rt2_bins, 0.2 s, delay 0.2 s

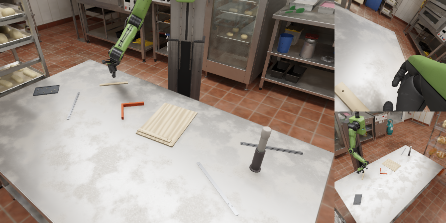R 267 -454 49, -2 -4 -100, -82 -58 4, 19, tips 17 23 106, 17 71 108, 6 43 74, -10 40 66. Base. Camera 1676 164 845, -79 -14 -59, -17 99 0

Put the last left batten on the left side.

0 136 132 131 125 128 115 204 128 128 128 128 128 128 128 128 128 128 128 128 128 128 128
